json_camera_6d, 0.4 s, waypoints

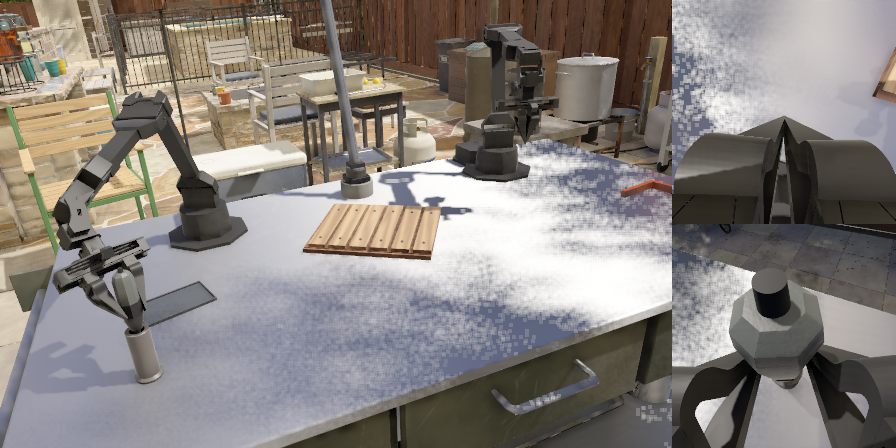R -328 137 822, 58 80 -15, -66 36 -66, 31. L 494 -222 1337, 7 94 34, -99 4 10, 0. Camera 574, -8 -91 -41
{"right": {"position": [-0.328, 0.137, 0.822], "rotation": [0.479, -0.481, -0.734, -0.659, 0.356, -0.663], "gripper": 0.031}, "left": {"position": [0.494, -0.222, 1.337], "rotation": [-0.077, 0.342, -0.937, -0.995, 0.039, 0.097], "gripper": 0.000}}

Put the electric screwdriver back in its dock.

{"right": {"position": [-0.328, 0.148, 0.828], "rotation": [0.473, -0.479, -0.739, -0.665, 0.356, -0.656], "gripper": 0.027}, "left": {"position": [0.494, -0.222, 1.337], "rotation": [-0.079, 0.338, -0.938, -0.994, 0.040, 0.098], "gripper": 0.000}}
